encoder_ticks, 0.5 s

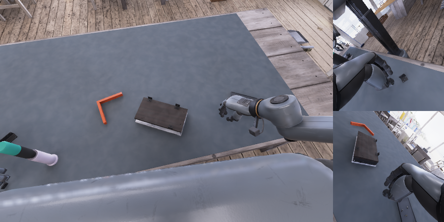R joints -19 105 -39 130 -20 -10 91, 352 -288 114, 0 0 -100, 86 51 0, 10, tips 17 34 123, 25 60 124, 6 60 124, -13 41 66. L joints -15 64 6 70 92 -104 -143, 232 615 54, 0 0 -100, 45 89 0, 10, tips 16 -34 124, 25 -60 125, 6 -60 125, -13 -40 66. Torso joints 715. Base. Camera 113 -8 690, 45 -6 -89, -12 -99 0
1832,3238,1609,3526,1824,1935,3081,10,17,34,123,25,60,124,6,60,124,-13,41,66,1882,2782,2115,2846,3090,867,420,10,16,-34,124,25,-60,125,6,-60,125,-13,-40,66,715,0,0,2048

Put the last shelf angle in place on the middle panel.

1836,3237,1605,3526,1827,1935,3077,10,17,33,124,24,59,124,6,59,124,-13,41,66,1863,2771,2115,2810,3078,886,366,10,17,-33,124,24,-60,125,6,-60,125,-13,-40,66,715,0,0,2048
